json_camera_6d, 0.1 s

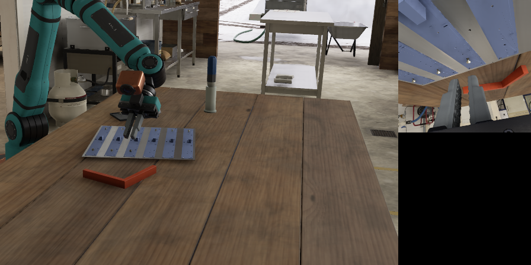R -195 4 1525, -23 85 -47, 96 11 -26, 11. Base. Camera 502, 3 -96 -29
{"arm": {"position": [-0.195, 0.004, 1.525], "rotation": [0.167, 0.510, 0.844, 0.959, 0.113, -0.259], "gripper": 0.011}, "base": [0.000, 0.000, 0.000]}

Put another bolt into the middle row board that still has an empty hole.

{"arm": {"position": [-0.200, -0.008, 1.562], "rotation": [0.047, 0.429, 0.902, 0.996, 0.046, -0.074], "gripper": 0.011}, "base": [0.000, 0.000, 0.000]}
